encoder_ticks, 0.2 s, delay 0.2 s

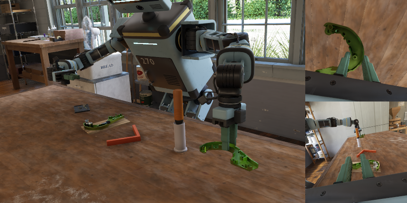R joints 71 58 -47 98 -25 60 -91, 492 -182 954, -1 100 0, 100 1 5, 21. L joints 122 68 -104 47 -81 76 -111, 516 692 846, 8 3 -100, -100 0 -8, 29. Torso joints 362. Base. Camera 1262 1144 1264, -67 -68 -30, -70 71 -7
2856,2710,1509,3166,1768,2727,1010,21,3440,2817,870,2586,1125,2917,784,29,362,0,0,2048

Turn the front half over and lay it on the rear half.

2858,2624,1480,3252,1657,2577,987,21,3433,2796,948,2630,1214,2874,792,1,362,0,0,2048
